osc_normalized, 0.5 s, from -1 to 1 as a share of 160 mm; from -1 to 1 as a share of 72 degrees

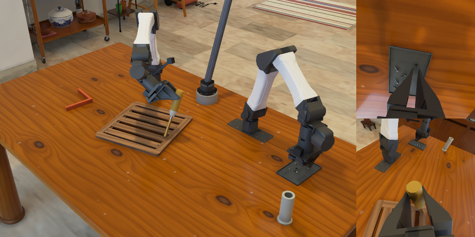R 292 116 183, -22 78 -58, 81 48 34, 31. L 118 613 27, 0 -1 -100, 7 100 -1, 13. Camera 1321 1198 1026, -58 -61 -54, -72 69 -2

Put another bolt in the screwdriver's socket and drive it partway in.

[-0.007, 0.007, 0.003, -0.004, 0.006, 0.002, 0.44, 0.001, 0.004, -0.058, 0.000, 0.000, 0.000, 0.65]
